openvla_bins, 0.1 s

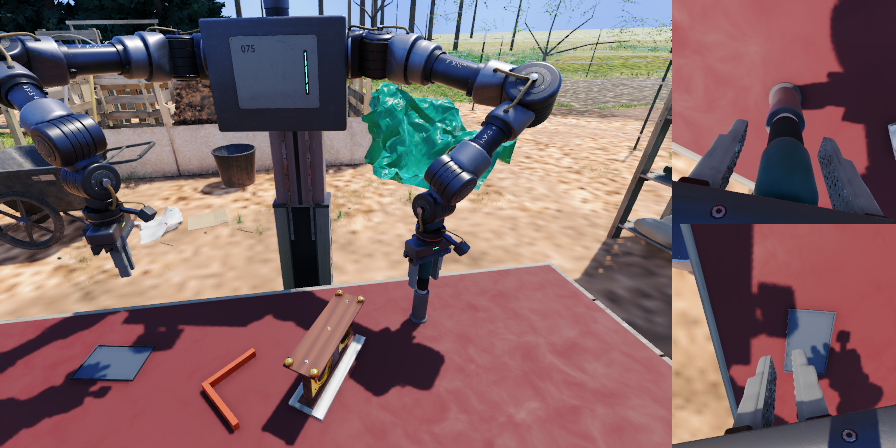R -461 98 728, 2 88 48, 26 46 -85, 16. L 224 139 842, 2 87 49, -88 24 -40, 62. Base. Camera 665, -2 -88 -48

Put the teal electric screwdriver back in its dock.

128 128 128 128 128 128 37 128 128 128 128 128 128 144 128 128 128
